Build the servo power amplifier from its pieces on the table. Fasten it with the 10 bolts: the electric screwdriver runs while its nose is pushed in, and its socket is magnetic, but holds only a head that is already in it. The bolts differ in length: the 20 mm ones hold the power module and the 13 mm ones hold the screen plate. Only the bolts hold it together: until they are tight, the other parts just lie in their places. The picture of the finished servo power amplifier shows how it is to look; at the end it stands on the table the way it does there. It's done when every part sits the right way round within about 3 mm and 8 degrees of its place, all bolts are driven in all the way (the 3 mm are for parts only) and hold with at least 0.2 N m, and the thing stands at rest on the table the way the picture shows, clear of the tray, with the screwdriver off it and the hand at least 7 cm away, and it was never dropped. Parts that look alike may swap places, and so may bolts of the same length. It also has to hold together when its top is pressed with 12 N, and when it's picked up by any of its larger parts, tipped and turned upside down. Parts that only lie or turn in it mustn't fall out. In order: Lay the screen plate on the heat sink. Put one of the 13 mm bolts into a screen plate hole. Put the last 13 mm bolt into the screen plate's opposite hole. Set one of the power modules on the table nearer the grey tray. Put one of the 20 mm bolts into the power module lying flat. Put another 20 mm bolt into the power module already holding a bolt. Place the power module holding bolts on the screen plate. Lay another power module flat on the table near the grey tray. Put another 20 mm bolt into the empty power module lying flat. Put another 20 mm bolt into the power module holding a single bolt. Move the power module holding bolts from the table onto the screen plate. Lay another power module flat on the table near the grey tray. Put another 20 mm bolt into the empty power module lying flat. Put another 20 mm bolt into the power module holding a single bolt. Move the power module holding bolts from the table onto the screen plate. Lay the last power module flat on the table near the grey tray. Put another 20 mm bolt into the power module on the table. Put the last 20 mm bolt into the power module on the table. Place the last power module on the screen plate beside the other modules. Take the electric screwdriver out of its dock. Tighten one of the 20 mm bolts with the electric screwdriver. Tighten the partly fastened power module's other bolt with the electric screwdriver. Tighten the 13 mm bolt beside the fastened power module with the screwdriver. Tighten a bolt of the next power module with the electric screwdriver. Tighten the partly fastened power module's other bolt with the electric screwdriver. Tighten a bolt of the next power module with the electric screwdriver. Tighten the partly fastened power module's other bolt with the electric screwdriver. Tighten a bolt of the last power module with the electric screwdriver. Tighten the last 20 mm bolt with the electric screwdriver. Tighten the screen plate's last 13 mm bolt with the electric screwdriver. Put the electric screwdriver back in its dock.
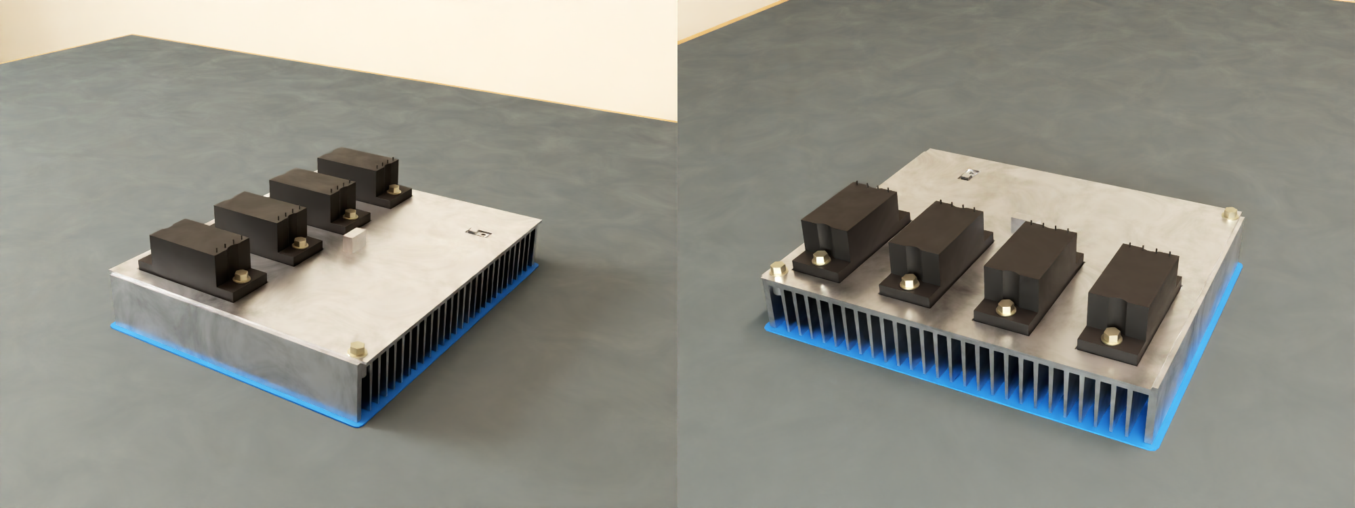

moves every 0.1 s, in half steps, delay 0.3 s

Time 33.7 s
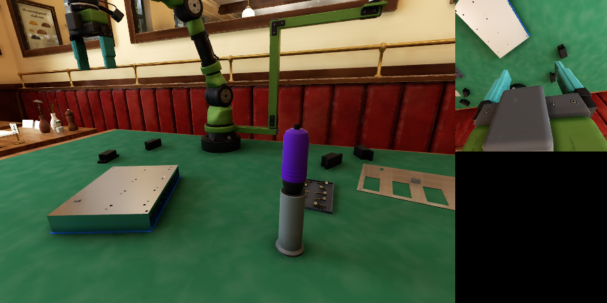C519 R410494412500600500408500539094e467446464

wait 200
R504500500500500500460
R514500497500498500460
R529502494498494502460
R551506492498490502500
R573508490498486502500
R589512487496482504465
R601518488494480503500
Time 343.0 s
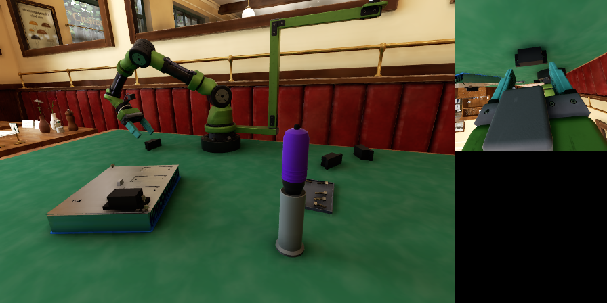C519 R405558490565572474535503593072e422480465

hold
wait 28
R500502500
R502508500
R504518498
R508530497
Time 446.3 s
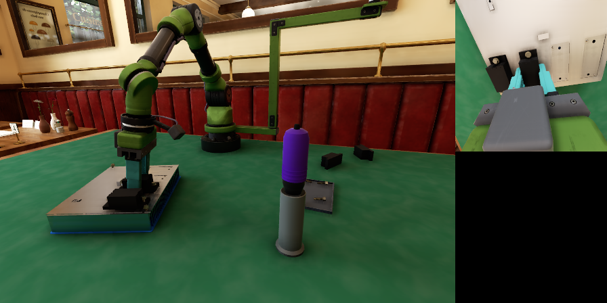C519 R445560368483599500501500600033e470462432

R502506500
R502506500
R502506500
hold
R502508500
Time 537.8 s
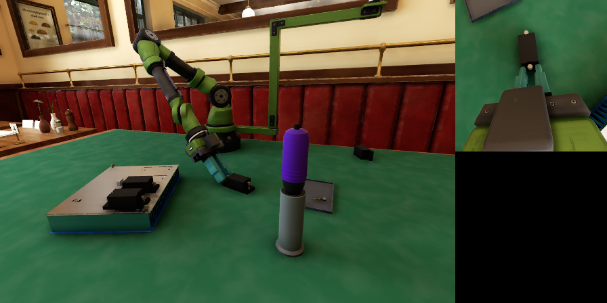C519 R494570394553575460439500421019e429472461

R500470500504500504500
R502468496509500511500
R509470489517500517540
R521476484524498526540
R530482478529498536540
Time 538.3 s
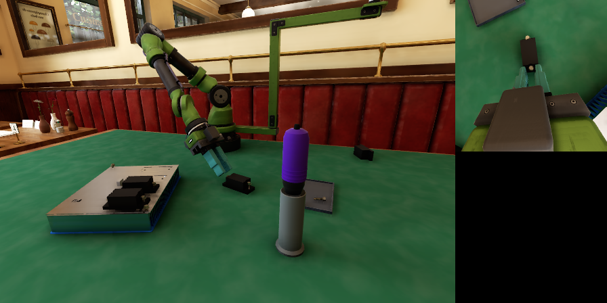C519 R494564394550577461439500421019e432468464

R530486476529500538540
R526490478523502534540
R519496484518500528530
R513500489510500519500
R506502495505500508500
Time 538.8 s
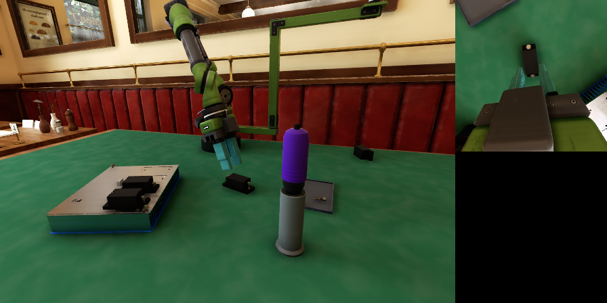C519 R500558389525595482439501421040e460452454

R502502498
R502502498500500500500
hold
R500500500
hold
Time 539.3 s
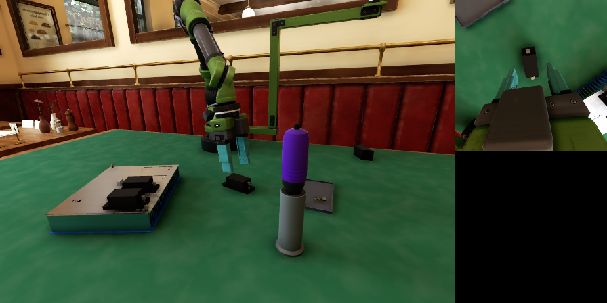C519 R503558387513599489439500421062e470452448

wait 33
R500504500500500500488
R500512502
R500522504500502500500
R502534504
R502538502500502500500
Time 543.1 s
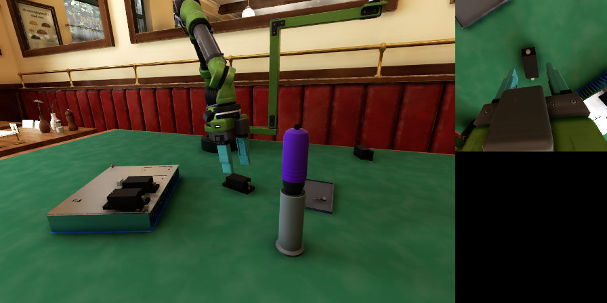C519 R503559387513598489439500421062e470452447

R500536502
R500528500
R500520500
R500512500
R498508500
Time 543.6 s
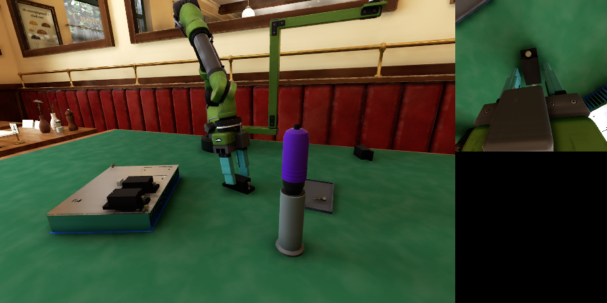C519 R503568388513598489437500422050e470455442

hold
hold
R500500500
hold
hold
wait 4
